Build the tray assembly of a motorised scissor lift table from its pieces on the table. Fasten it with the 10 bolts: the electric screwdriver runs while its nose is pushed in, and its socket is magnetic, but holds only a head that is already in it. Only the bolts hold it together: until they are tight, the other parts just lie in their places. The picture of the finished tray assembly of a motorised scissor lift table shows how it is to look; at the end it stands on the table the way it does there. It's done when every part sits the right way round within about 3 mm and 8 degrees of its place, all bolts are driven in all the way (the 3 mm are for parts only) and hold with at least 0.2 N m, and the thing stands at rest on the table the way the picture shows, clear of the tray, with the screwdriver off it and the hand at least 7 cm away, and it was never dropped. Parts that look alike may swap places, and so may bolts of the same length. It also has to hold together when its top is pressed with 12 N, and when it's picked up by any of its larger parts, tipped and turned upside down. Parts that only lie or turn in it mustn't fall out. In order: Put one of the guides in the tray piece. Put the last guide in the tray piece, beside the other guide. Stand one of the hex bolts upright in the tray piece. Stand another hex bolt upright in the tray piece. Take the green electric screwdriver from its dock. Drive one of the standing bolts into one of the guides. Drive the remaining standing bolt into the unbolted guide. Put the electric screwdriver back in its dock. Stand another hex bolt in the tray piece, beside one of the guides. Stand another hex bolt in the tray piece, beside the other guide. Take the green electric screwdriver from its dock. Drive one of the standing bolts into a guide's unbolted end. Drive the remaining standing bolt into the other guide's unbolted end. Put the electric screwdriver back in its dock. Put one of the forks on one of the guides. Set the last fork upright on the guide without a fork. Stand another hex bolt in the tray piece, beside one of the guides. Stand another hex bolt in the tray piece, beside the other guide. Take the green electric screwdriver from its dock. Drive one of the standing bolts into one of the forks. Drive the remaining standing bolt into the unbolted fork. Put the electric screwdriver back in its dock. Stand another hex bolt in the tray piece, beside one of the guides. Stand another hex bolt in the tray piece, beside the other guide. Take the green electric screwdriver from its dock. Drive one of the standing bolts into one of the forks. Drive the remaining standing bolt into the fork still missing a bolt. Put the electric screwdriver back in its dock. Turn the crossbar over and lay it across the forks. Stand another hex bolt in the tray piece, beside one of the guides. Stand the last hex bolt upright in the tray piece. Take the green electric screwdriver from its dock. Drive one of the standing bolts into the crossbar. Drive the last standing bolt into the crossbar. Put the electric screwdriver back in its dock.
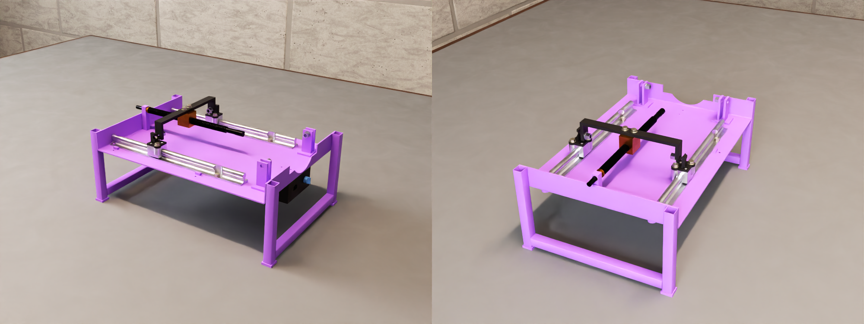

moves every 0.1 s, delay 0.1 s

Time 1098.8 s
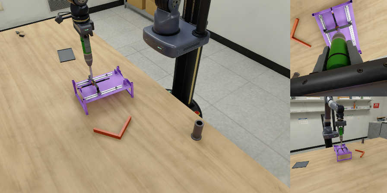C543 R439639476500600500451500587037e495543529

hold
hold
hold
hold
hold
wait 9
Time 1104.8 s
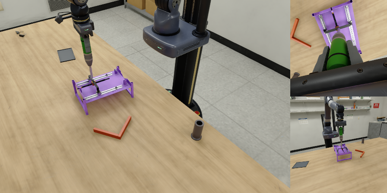C543 R439639476500600500451500587037e495543529

hold
hold
hold
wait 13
R501499501
hold
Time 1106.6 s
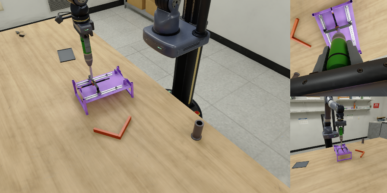C543 R439639476500600500451500587037e495543529

R502500500
R502500500
R501501501
R500502501
R500502501
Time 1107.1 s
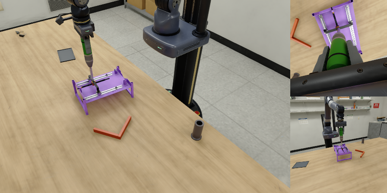C543 R439640476500600500451500587037e494543528

R501502501
R501501502
R501500502
R500498501
hold
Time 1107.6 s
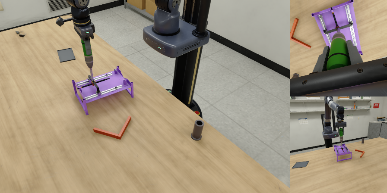C543 R439641476500600500451500587037e494544528

hold
hold
hold
hold
hold
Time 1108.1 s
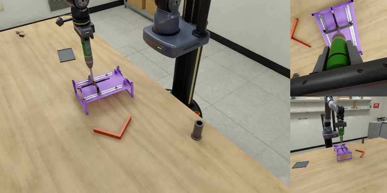C543 R439641476500600500451500587037e494544528

hold
hold
hold
hold
hold
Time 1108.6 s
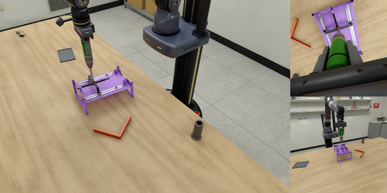C543 R439641476500600500451500587037e494544528

hold
hold
hold
hold
hold
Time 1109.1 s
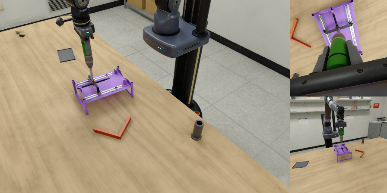C543 R439641476500600500451500587037e494544528

hold
hold
hold
hold
hold
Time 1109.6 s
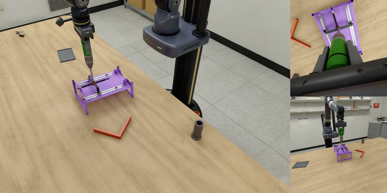C543 R439641476500600500451500587037e494544528

hold
hold
hold
hold
hold
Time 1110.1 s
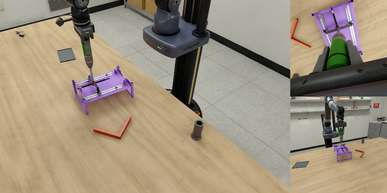C543 R439641476500600500451500587037e494544528

hold
hold
hold
hold
hold
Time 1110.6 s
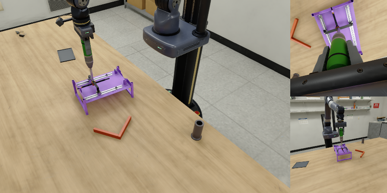C543 R439641476500600500451500587037e494544528

hold
hold
hold
hold
hold
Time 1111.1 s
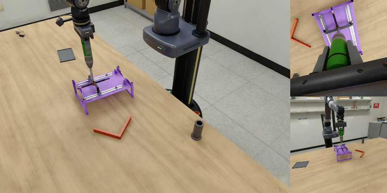C543 R439641476500600500451500587037e494544528

hold
hold
hold
hold
hold
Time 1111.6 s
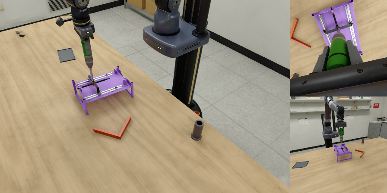C543 R439641476500600500451500587037e494544528

hold
hold
hold
hold
hold
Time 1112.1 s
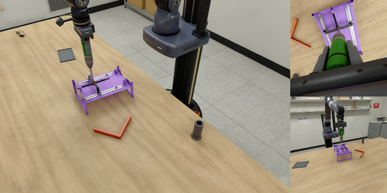C543 R439641476500600500451500587037e494544528

hold
hold
hold
hold
hold
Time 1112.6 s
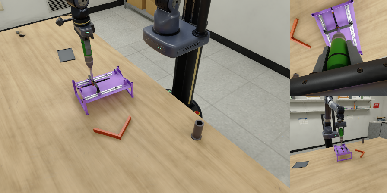C543 R439641476500600500451500587037e494544528

hold
hold
hold
hold
hold
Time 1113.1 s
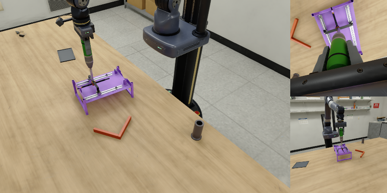C543 R439641476500600500451500587037e494544528

hold
hold
hold
hold
hold
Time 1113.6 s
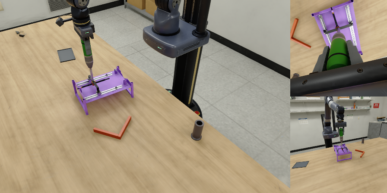C543 R439641476500600500451500587037e494544528

hold
hold
hold
hold
hold
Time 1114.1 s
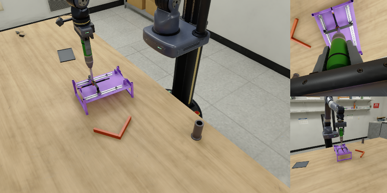C543 R439641476500600500451500587037e494544528

hold
hold
hold
hold
hold
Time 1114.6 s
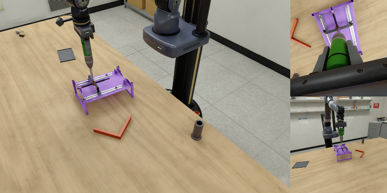C543 R439641476500600500451500587037e494544528

hold
hold
hold
hold
hold
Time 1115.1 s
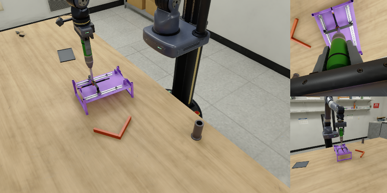C543 R439641476500600500451500587037e494544528

hold
hold
R501497502
hold
hold
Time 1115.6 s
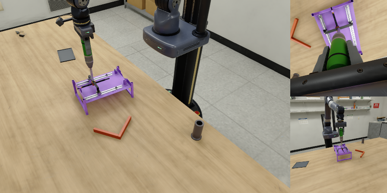C543 R439641476500600500451500587037e494543528

R501499501
R501501501
R501502502
R501498501
hold
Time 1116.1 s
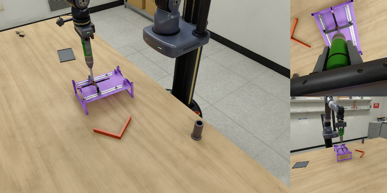C543 R439641476500600500451500587037e494543528

hold
hold
hold
hold
hold
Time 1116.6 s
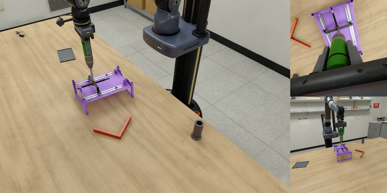C543 R439641476500600500451500587037e494544528

hold
hold
hold
hold
hold
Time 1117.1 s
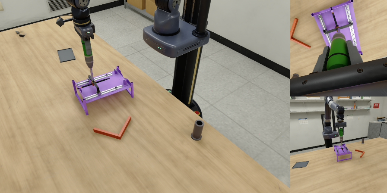C543 R439641476500600500451500587037e494544528

hold
hold
hold
hold
hold
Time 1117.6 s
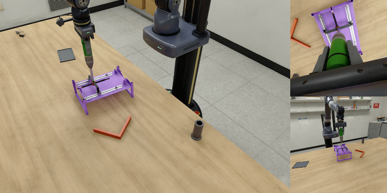C543 R439641476500600500451500587037e494544528

hold
hold
hold
hold
hold
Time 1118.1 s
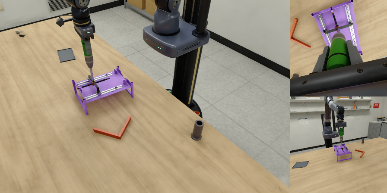C543 R439641476500600500451500587037e494544528

hold
hold
hold
hold
hold
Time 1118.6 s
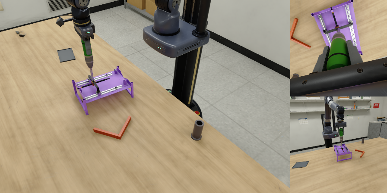C543 R439641476500600500451500587037e494544528

hold
hold
hold
hold
hold
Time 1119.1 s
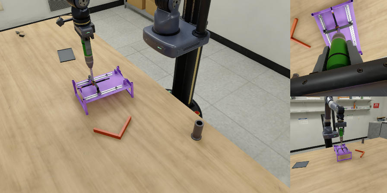C543 R439641476500600500451500587037e494544528

hold
hold
hold
hold
hold
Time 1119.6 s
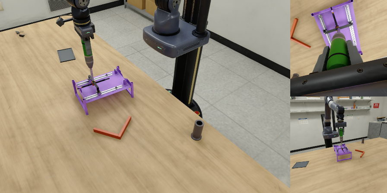C543 R439641476500600500451500587037e494544528

hold
hold
hold
hold
hold
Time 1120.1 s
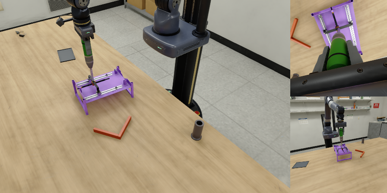C543 R439641476500600500451500587037e494544528

hold
hold
hold
hold
hold
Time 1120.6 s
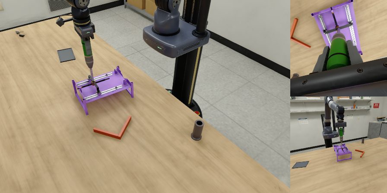C543 R439641476500600500451500587037e494544528

hold
hold
hold
hold
hold
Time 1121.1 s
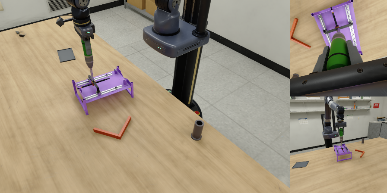C543 R439641476500600500451500587037e494544528

hold
hold
hold
hold
hold
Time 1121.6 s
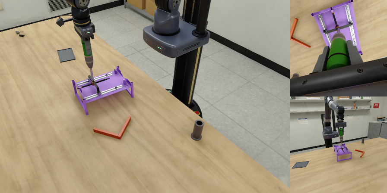C543 R439641476500600500451500587037e494544528

hold
hold
hold
hold
hold
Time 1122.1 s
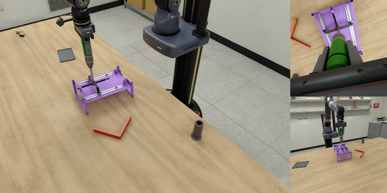C543 R439641476500600500451500587037e494544528

hold
hold
hold
hold
hold
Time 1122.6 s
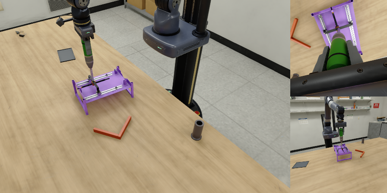C543 R439641476500600500451500587037e494544528

hold
hold
hold
hold
hold
